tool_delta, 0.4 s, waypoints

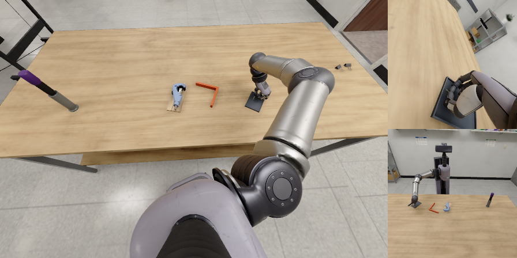R 350 559 460, -4 100 3, 72 5 -70, 0, tips 15 34 89, 16 45 91, 6 38 53, -8 36 46. Base. Head -24 64. Camera 560, 0 90 44, 100 0 0

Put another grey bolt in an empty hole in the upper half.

R501499494t500501500i500498499m500500502r500499502 B500500500 E501500
